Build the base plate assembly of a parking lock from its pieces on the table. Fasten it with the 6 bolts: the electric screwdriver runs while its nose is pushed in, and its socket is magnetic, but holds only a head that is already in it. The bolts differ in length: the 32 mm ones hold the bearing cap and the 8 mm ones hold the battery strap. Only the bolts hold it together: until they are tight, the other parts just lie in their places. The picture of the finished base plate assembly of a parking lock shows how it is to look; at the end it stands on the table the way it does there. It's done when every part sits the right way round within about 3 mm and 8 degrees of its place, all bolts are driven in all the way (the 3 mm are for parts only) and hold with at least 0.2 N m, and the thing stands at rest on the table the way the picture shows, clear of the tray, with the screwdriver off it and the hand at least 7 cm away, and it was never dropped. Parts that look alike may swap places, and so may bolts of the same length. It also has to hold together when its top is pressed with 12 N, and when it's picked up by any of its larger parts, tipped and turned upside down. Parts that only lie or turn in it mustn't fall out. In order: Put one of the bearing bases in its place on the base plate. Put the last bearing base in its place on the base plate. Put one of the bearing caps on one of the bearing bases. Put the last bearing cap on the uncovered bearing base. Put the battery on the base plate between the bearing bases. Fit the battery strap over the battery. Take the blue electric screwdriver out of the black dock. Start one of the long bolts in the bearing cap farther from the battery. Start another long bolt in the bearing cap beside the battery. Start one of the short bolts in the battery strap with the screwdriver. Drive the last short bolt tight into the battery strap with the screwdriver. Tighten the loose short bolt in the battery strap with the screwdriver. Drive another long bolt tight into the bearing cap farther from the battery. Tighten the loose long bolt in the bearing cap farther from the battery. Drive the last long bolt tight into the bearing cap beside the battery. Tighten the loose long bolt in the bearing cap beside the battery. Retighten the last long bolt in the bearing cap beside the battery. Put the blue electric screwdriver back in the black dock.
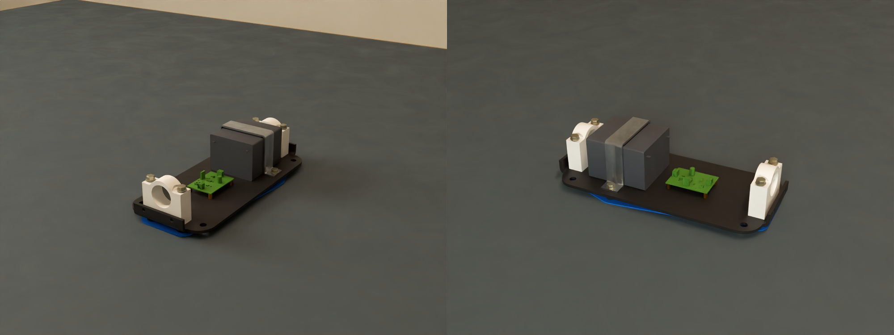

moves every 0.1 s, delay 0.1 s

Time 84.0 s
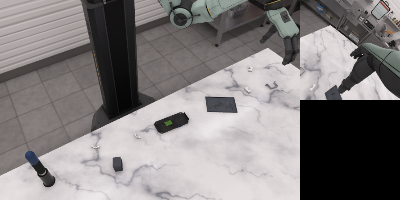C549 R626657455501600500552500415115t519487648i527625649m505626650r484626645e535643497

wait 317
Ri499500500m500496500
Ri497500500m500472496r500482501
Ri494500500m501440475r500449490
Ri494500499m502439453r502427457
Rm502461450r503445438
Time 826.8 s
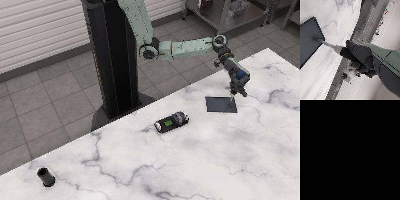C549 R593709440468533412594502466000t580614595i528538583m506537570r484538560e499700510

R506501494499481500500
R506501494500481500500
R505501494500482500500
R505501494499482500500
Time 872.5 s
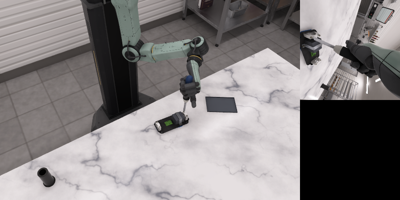C549 R527699430419533451552503415000t580614595i528538583m506537570r484538560e480703512

hold
hold
R500500500
hold
hold
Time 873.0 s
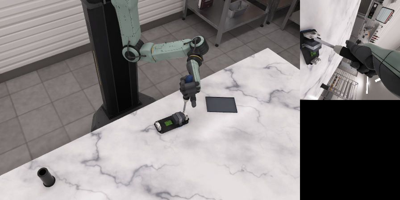C549 R527699431419533451552503415000t580614595i528538583m506537570r484538560e480703512

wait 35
R500499500
R501495498
R502490496
R505490491
R508494485
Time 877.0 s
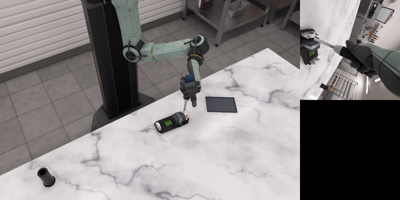C549 R527697430419533451552503415000t580614595i528538583m506537570r484538560e482703511

R508500487
R504506493
R501506498
hold
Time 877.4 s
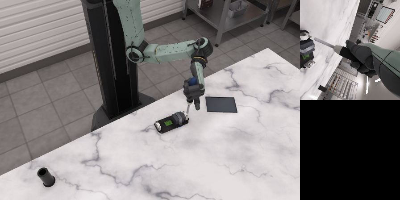C549 R530697425419533452552503415000t580614595i528538583m506537570r484538560e486703509

R500499500
hold
hold
hold
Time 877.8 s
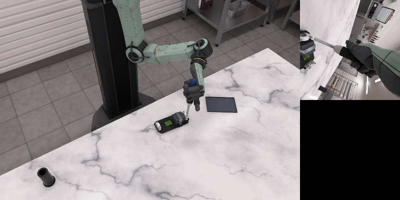C549 R530698424419533451552503415000t580614595i528538583m506537570r484538560e485703509

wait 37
R500500500
R500503500
R499505500
R499505500
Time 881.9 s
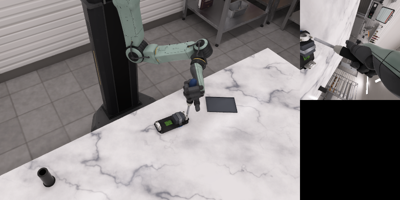C549 R530698424419533451552503415000t580614595i528538583m506537570r484538560e485703509

R500503500
R500502500
R500501500
R499501500
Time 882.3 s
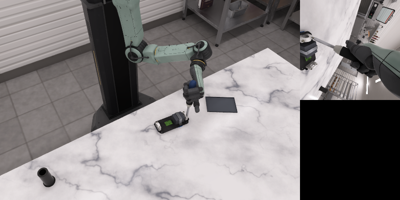C549 R530700424419533451552503415000t580614595i528538583m506537570r484538560e485703510

R499501500
hold
R500500501
hold
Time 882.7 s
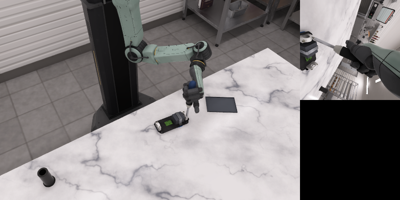C549 R530701424419533451552503415000t580614595i528538583m506537570r484538560e484703510

R500500500500500500500
hold
hold
hold
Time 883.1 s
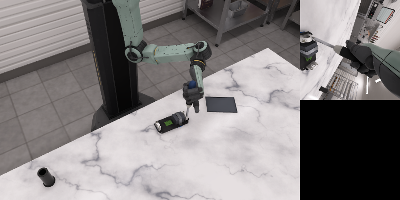C549 R530701424419533451552503415000t580614595i528538583m506537570r484538560e484703510

R499501500
R499502500
R499503499
hold
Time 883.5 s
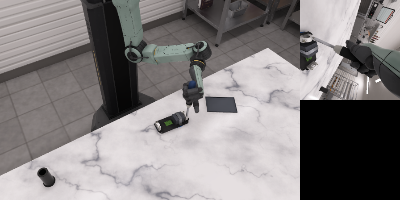C549 R529701424419533451552502415000t580614595i528538583m506537570r484538560e484703510

R499502499
R499502500
R499503500
hold
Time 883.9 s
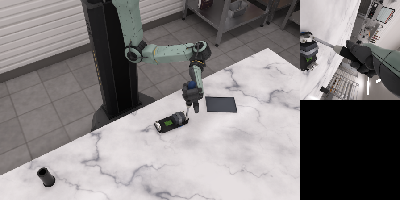C549 R529701424419534451553503415000t580614595i528538583m506537570r484538560e484703510

hold
hold
R499503499
hold
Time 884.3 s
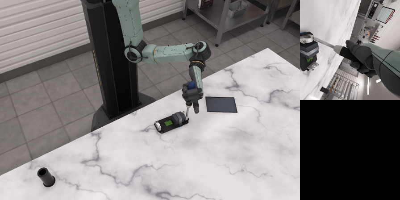C549 R529702424420534451553503415000t580614595i528538583m506537570r484538560e484703510

hold
R499502500
R499503500
hold
